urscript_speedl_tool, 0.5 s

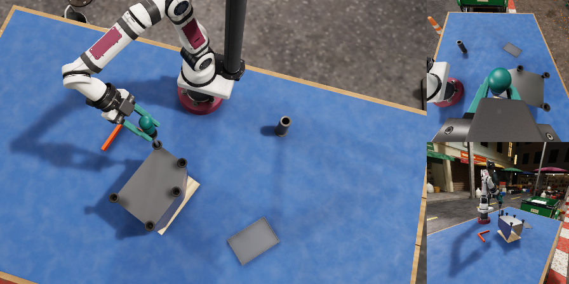R -177 965 338, 59 76 -27, -42 0 -91, 34. Camera 1307, -1 95 30, 100 1 0

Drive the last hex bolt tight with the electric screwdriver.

speedl(in_tool([-0.004, 0.003, 0.004, 0.00, 0.00, 0.00]), a=5)
rq_move(177)
